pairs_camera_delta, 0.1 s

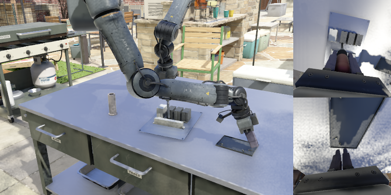R 417 177 1074, 43 88 21, 29 -35 89, 10. L 96 -30 1281, 10 86 50, 90 13 -41, 34. Base. Camera 601, -3 -93 -36

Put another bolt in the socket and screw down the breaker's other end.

R: position x=+0 y=+0 z=+0 | L: position x=+1 y=-2 z=+2 rotation rx=-0.1 ry=+0.0 rz=+0.0 grip=-24 | base forward=+0 left=+0 turn_left=+0.0
